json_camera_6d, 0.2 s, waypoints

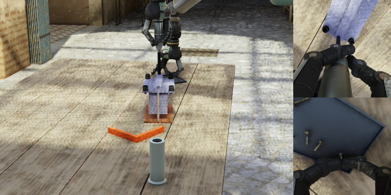R 119 -104 2272, -1 95 32, -81 -20 56, 0, tips 0 -8 128, 23 93 137, 0 5 130, -23 89 139. L 38 -204 1759, -1 96 27, -95 8 -31, 24, tips 0 14 143, 23 10 138, 0 -28 145, -23 -1 146. Camera 568, -1 -96 -29
{"right": {"position": [0.119, -0.104, 2.272], "rotation": [-0.592, 0.247, -0.767, -0.806, -0.197, 0.558], "gripper": 0.000, "thumb": [0.000, -0.008, 0.128], "index": [0.023, 0.093, 0.137], "middle": [0.000, 0.005, 0.130], "ring": [-0.023, 0.089, 0.139]}, "left": {"position": [0.038, -0.204, 1.759], "rotation": [0.319, 0.263, -0.910, -0.948, 0.081, -0.309], "gripper": 0.024, "thumb": [0.000, 0.014, 0.143], "index": [0.023, 0.010, 0.138], "middle": [0.000, -0.028, 0.145], "ring": [-0.023, -0.001, 0.146]}}

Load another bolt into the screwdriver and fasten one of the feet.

{"right": {"position": [0.119, -0.102, 2.274], "rotation": [-0.592, 0.246, -0.767, -0.806, -0.193, 0.560], "gripper": 0.000, "thumb": [0.000, -0.005, 0.126], "index": [0.023, 0.094, 0.136], "middle": [0.000, 0.002, 0.130], "ring": [-0.023, 0.088, 0.140]}, "left": {"position": [0.039, -0.199, 1.761], "rotation": [0.320, 0.260, -0.911, -0.948, 0.082, -0.309], "gripper": 0.009, "thumb": [0.000, -0.014, 0.126], "index": [0.023, 0.010, 0.139], "middle": [0.000, -0.005, 0.140], "ring": [-0.023, 0.011, 0.138]}}
